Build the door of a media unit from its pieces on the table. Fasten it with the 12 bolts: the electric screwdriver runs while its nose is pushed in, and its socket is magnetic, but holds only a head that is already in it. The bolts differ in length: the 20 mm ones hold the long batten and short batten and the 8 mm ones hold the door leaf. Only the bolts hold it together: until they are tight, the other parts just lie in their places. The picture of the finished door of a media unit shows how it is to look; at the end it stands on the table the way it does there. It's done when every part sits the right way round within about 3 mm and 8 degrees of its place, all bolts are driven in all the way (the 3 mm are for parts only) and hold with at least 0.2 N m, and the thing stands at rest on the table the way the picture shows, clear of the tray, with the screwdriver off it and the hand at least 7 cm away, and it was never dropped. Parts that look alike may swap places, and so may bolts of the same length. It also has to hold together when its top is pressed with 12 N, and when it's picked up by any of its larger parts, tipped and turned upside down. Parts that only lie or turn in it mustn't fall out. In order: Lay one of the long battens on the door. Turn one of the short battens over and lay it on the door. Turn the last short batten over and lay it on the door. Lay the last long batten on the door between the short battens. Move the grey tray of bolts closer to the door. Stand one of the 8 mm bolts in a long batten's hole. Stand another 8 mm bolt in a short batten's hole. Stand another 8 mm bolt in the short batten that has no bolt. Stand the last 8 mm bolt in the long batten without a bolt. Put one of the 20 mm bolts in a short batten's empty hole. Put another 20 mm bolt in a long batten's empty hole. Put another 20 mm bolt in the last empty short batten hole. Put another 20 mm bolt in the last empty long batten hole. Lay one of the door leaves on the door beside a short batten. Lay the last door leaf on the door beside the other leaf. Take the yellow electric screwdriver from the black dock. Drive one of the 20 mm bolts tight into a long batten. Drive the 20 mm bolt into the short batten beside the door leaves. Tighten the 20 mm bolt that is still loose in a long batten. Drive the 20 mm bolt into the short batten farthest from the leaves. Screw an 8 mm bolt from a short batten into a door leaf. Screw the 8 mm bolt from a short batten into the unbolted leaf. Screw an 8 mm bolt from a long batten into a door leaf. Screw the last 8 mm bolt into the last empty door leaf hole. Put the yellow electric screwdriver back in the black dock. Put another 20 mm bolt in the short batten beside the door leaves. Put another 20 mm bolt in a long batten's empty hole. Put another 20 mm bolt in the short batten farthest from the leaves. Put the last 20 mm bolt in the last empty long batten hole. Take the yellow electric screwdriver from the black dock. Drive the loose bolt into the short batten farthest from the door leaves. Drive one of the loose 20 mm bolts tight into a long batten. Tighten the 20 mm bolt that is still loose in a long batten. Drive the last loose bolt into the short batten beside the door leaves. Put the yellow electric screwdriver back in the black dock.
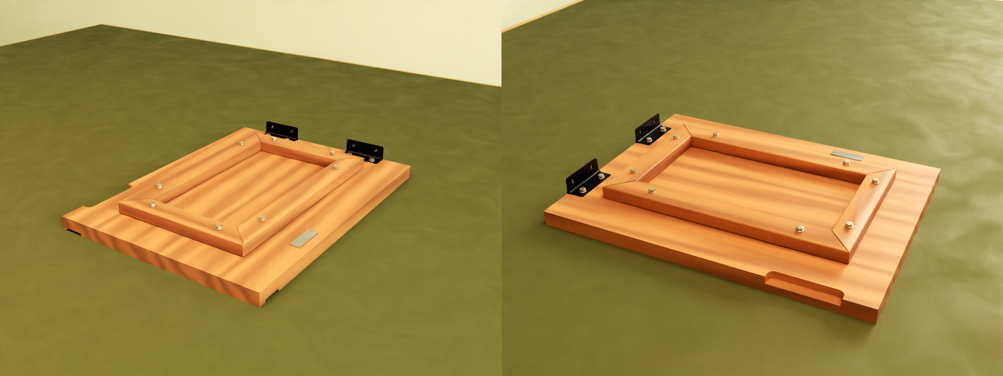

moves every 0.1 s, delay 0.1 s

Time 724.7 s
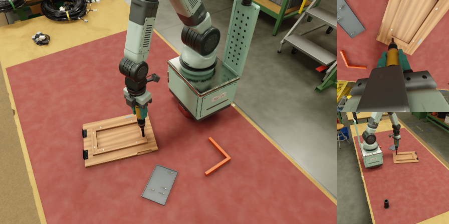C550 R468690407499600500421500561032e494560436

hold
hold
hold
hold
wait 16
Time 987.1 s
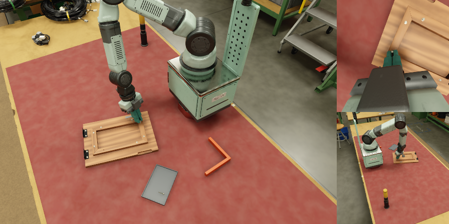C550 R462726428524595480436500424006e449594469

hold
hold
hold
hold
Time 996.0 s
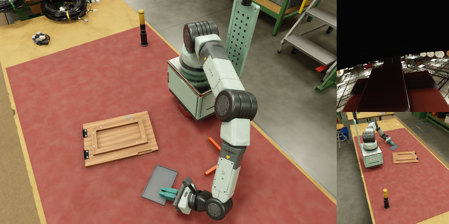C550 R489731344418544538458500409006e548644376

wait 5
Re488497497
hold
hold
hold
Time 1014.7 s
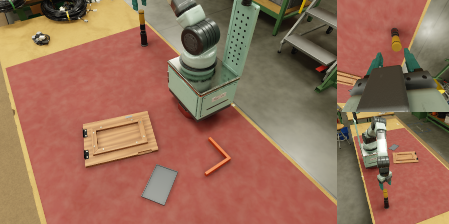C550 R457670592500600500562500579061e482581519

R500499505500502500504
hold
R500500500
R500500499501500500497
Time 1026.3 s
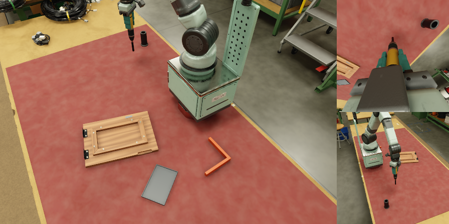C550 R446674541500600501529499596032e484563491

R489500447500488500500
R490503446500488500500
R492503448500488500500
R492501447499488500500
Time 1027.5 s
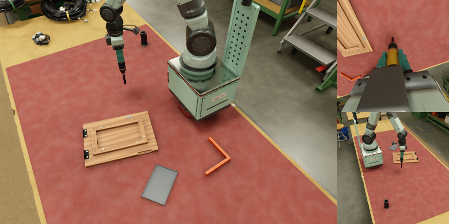C550 R443678475500600501471499596032e493555466

R519501450499484500500
R520501449500483500500
R520502449500483500500
R521504449500483500500
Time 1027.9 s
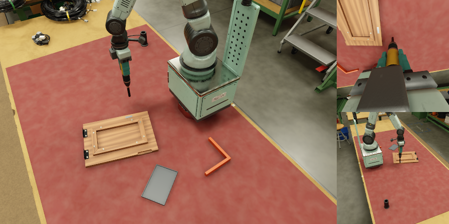C550 R451679454500600501449499586032e497553460

R523505450500482500500
R523504452499482500500
R523502453499483499500
R520501458500485499500
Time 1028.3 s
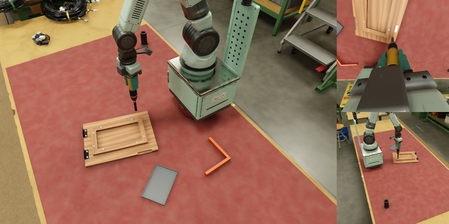C550 R461681434500600500429500570032e500553453

R515503468500488500500
R509507480500492500500
R503508492
R500505498500499500500
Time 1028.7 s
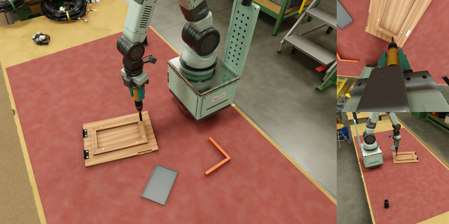C550 R465684424500600501421500561032e498554448

hold
R500499500
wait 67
R498499502
R495500507
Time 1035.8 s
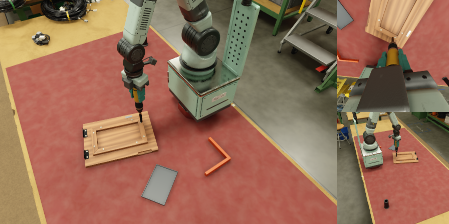C550 R465684424500600501421499561032e498555448

R494501509
R496501506
hold
R500500500
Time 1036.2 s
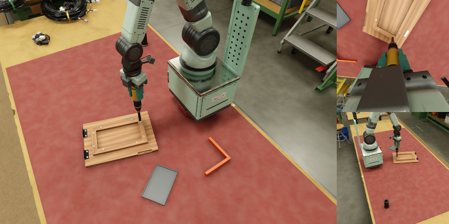C550 R463685427500600501421499561032e497555449

R500501500
hold
R500501500
hold
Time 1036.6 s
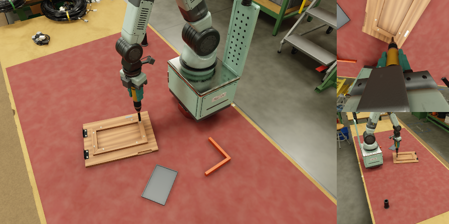C550 R463685427500600501421499561032e496555448

R501501500
hold
R500501500
hold
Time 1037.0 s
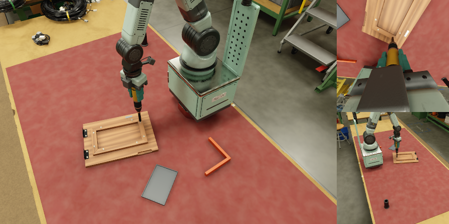C550 R463686427500600501421499561032e496556448

R500501500
hold
R500501500
hold
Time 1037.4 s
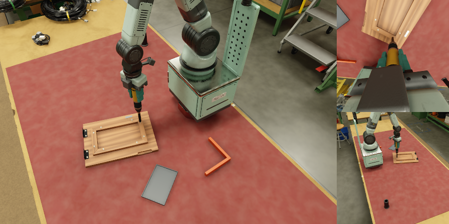C550 R463687427500600501421499561032e495556448

R500500500
R500500500
hold
hold
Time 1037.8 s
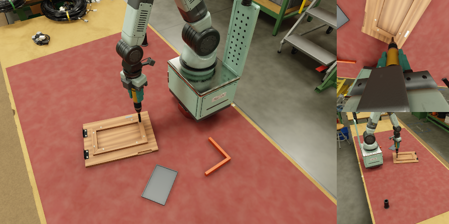C550 R463687427500600501421499561032e495556448

hold
hold
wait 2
R500501500
R500503500
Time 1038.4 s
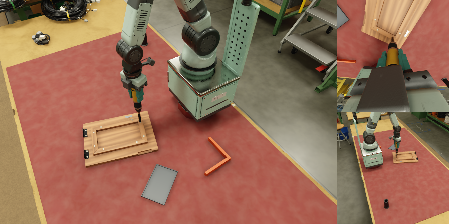C550 R463687427500600501421500561032e494556447

R500504500
R500504500
hold
hold
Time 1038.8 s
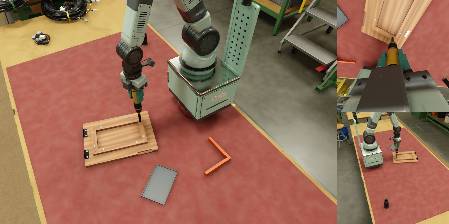C550 R463688427500600501421500561032e494557447

hold
hold
hold
R500503501
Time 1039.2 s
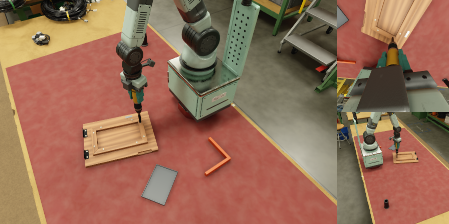C550 R463688427500600501421500561032e494557447

hold
hold
hold
hold
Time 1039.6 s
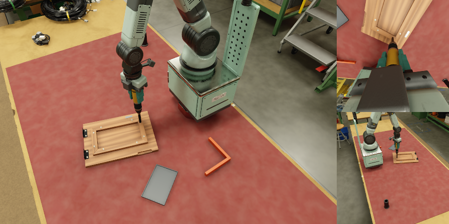C550 R463688427500600500421500561032e493557447

R500503500
hold
hold
hold
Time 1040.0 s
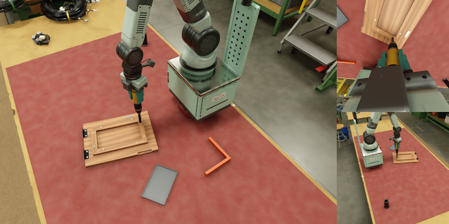C550 R463689427500600501421500561032e493557447

hold
hold
R500503500
hold
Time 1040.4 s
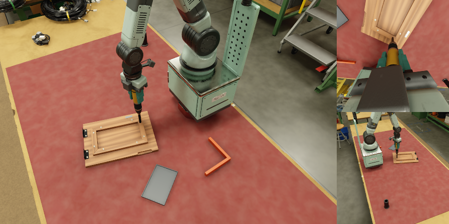C550 R463689427500600501421500561032e493557447

hold
hold
hold
hold
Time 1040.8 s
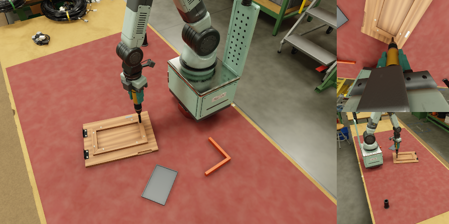C550 R463689427500600501421500561032e493557447

hold
hold
hold
R500503501
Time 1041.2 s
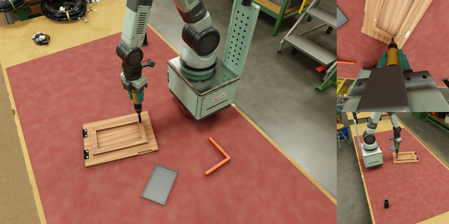C550 R463689427500600501421500561032e493557447

hold
hold
hold
hold
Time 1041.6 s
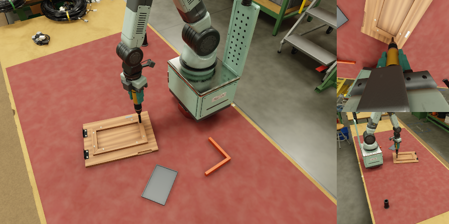C550 R463689427500600500421500561032e493557447

R500503500
hold
hold
hold
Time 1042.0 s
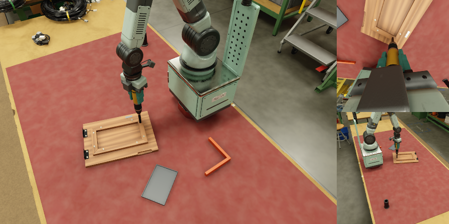C550 R463689427500600501421500561032e493557446

hold
R500503501
hold
hold
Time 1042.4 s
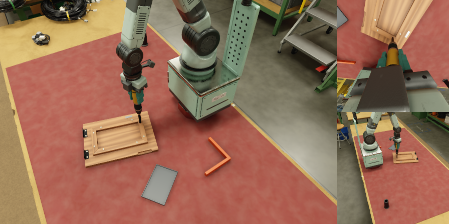C550 R463689427500600500421500561032e492557447

hold
hold
hold
hold
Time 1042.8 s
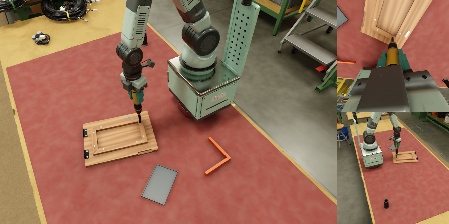C550 R463689427500600500421500561032e492557446

hold
hold
R500503500
hold
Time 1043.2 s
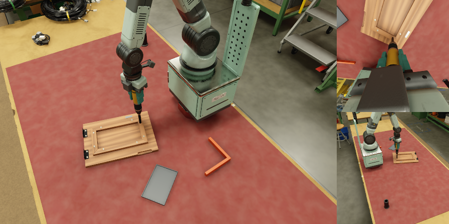C550 R463689427500600500421500561032e492557446

hold
hold
hold
R500503500
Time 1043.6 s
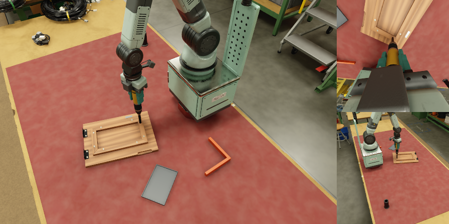C550 R463690427500600501421500561032e492557446

hold
hold
hold
R500503501
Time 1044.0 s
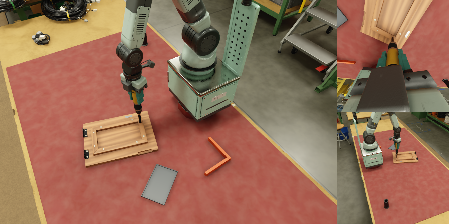C550 R463690427500600501421500561032e492557446

hold
hold
hold
R500503500
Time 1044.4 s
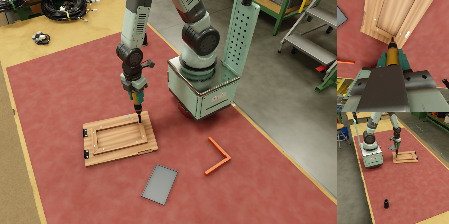C550 R463690427500600500420500560032e492557446

hold
hold
hold
hold
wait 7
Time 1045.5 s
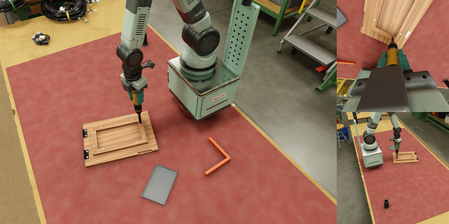C550 R463690427500600501421500561032e492558446

hold
hold
R500503500
hold
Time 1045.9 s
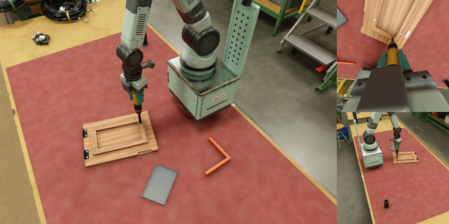C550 R463690427500600501421500561032e492558446

hold
hold
hold
hold
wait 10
